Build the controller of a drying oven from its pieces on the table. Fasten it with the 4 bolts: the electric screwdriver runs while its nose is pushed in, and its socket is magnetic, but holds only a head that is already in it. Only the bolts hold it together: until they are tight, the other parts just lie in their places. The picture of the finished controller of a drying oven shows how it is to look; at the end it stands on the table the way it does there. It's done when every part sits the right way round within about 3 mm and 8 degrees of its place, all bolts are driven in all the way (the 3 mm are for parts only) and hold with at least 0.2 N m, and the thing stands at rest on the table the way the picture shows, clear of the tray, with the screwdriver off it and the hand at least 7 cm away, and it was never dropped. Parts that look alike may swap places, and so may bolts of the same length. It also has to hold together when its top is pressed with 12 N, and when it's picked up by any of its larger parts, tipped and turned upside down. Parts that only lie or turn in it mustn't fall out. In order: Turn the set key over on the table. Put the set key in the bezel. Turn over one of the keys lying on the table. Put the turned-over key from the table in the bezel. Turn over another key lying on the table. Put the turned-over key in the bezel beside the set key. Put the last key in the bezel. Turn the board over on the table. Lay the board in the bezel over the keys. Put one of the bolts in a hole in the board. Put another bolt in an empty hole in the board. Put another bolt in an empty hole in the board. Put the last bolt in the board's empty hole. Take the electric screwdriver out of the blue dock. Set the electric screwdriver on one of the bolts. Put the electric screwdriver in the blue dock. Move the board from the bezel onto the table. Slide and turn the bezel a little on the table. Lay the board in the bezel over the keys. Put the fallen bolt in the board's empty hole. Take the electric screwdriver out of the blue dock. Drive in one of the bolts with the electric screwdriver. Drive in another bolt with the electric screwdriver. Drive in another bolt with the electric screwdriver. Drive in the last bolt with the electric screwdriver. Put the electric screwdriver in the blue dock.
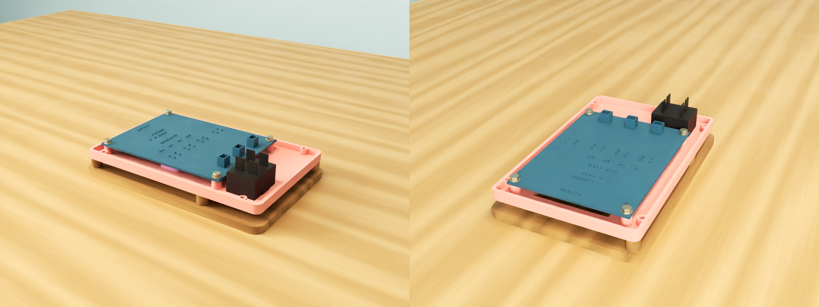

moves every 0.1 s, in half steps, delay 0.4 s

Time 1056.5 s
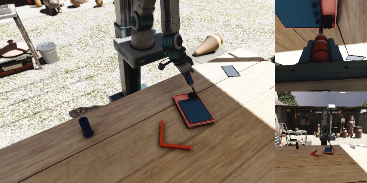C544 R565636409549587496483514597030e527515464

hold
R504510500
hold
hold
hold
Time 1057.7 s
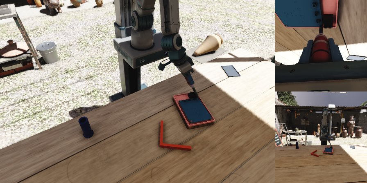C544 R566636409550586494484516597030e526515463

R510494499500500512500
R515492497500500516500
R521492496501500519500
R525494496500498523500
R530496496501498526500
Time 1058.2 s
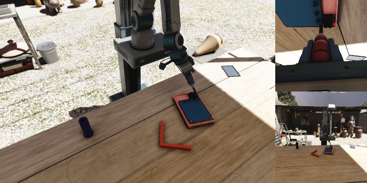C544 R566635409546589495483514598030e527514465

R532498497501500526500
R532500497501500526500
R532500497502502524500
R529500498502502524500
R527500497501500522500
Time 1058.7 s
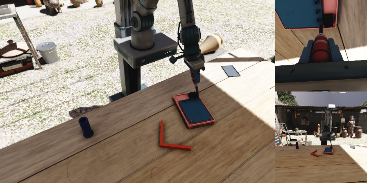C544 R573633408526597497479508598030e538515469

R522502499502500517500
R514502499500502512500
R510502499
R504502500499500502500
hold
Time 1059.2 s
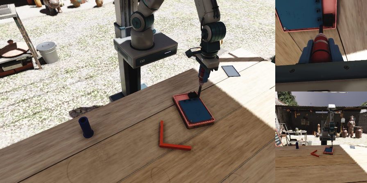C544 R579631407505600499479502598030e549519472

hold
hold
hold
hold
hold
